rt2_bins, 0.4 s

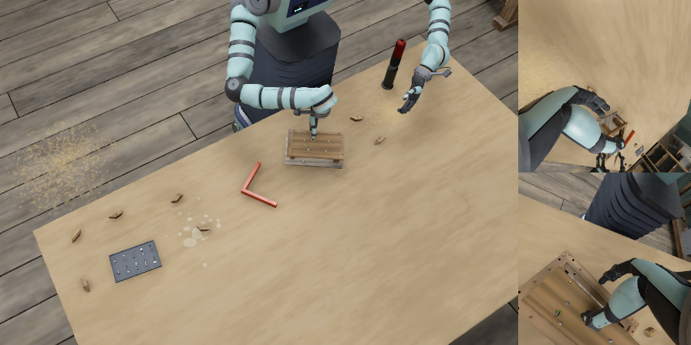R 499 -231 107, 32 -22 -92, -74 55 -39, 57, tips 14 8 104, 20 67 105, 4 88 102. L 599 65 170, 25 -96 9, -11 7 99, 46, tips 12 -10 104, 20 -69 105, 5 -69 105. Base. Camera 1257 -915 1492, -44 27 -86, 52 85 0

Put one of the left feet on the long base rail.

0 132 124 139 128 129 128 13 127 142 133 128 125 129 129 116 132 130 126 127 128 128 128 108 128 128 128 128 128 128 128 128 128 128 128 128
